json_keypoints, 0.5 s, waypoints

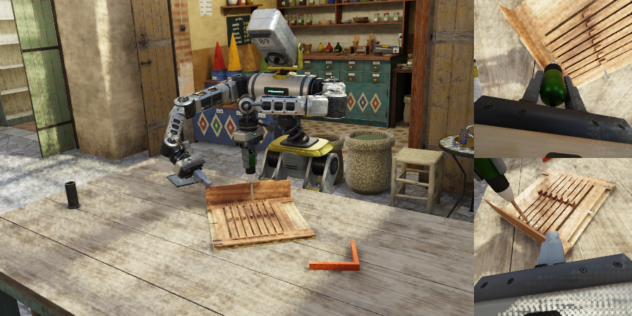R 566 -12 101, 1 85 -52, 100 -1 0, 0. L 479 118 170, 1 0 -100, 100 0 1, 35. Base. Camera 1705 1019 677, -75 -59 -30, -60 80 -6
{"right": {"points": [564.6, -113.8, 163.9, 556.0, -11.5, 101.0, 576.0, -11.7, 101.1]}, "left": {"points": [478.1, 118.0, 290.0, 506.8, 117.6, 170.2, 451.5, 117.8, 169.7]}, "base": [0.0, 0.0, 0.000]}

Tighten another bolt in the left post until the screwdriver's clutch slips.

{"right": {"points": [564.4, -113.9, 160.1, 555.3, -12.3, 96.2, 575.3, -12.4, 96.2]}, "left": {"points": [479.3, 117.8, 290.0, 502.9, 117.7, 170.1, 457.3, 117.8, 169.8]}}
